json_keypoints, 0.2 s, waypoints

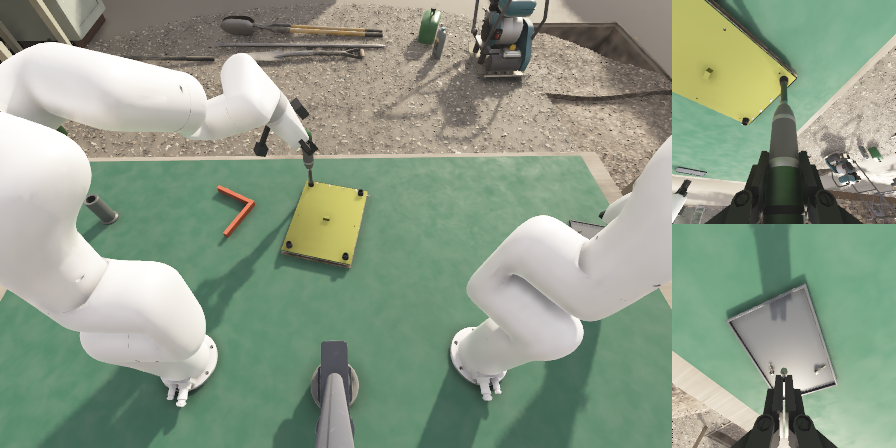R 346 -729 68, 8 -7 -99, 61 79 0, 2. L 555 66 196, 21 -41 -88, 89 45 1, 29. Camera -90 -1 795, 55 -1 -84, -2 -100 0
{"right": {"points": [336.3, -721.5, 187.3, 339.4, -738.1, 68.0, 352.9, -720.7, 68.0]}, "left": {"points": [529.5, 115.8, 301.7, 577.3, 77.1, 195.7, 533.1, 54.9, 195.4]}}

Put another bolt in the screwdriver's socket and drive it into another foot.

{"right": {"points": [336.3, -721.4, 187.3, 340.0, -737.3, 68.0, 352.3, -721.5, 68.0]}, "left": {"points": [528.5, 115.0, 300.9, 563.6, 70.7, 194.5, 545.7, 61.1, 194.5]}}
